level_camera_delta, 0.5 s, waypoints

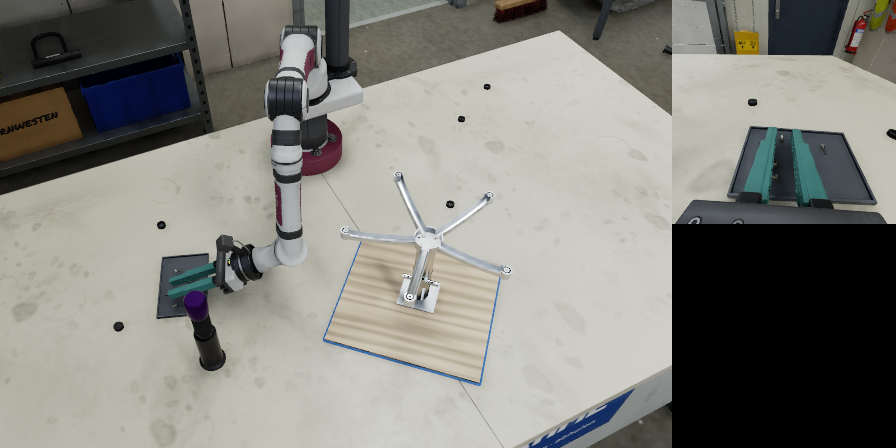R -311 986 701, -93 37 -9, -9 0 100, 18. Camera 1014, 0 75 66, 100 0 0

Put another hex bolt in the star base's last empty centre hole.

R495510498500500500492
